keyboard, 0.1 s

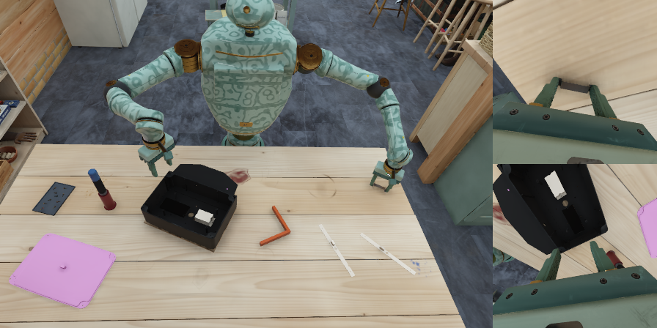R -259 822 680, 1 100 0, -60 0 -80, 56. L 646 1068 811, 0 100 -1, -87 0 49, 60. Base. Camera 1083, 3 76 65, 100 -4 0

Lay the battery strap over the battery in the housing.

L> w1 x20
